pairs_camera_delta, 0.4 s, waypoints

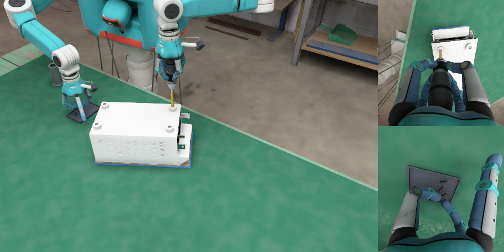R -417 -72 1307, 0 75 66, -90 29 -33, 6, tips 0 -9 111, 93 0 111, 0 10 111, -96 0 108. L -54 -157 1060, 1 76 65, 59 53 -62, 22, tips 0 17 122, 19 0 123, 0 -18 122, -17 0 122. Base. Camera 848, 0 -75 -66

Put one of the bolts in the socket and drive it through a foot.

R: position x=+0 y=+0 z=+0 grip=+1 thumb thumb_x=+0 thumb_y=+0 thumb_z=+0 index index_x=+3 index_y=+0 index_z=-3 middle middle_x=+0 middle_y=+0 middle_z=+0 ring ring_x=+0 ring_y=+0 ring_z=+0 | L: position x=+0 y=+4 z=+3 grip=-15 thumb thumb_x=+2 thumb_y=-27 thumb_z=-18 index index_x=-37 index_y=+3 index_z=-28 middle middle_x=+8 middle_y=+34 middle_z=-25 ring ring_x=+30 ring_y=+3 ring_z=-21 | base forward=+0 left=+0 turn_left=+0.0
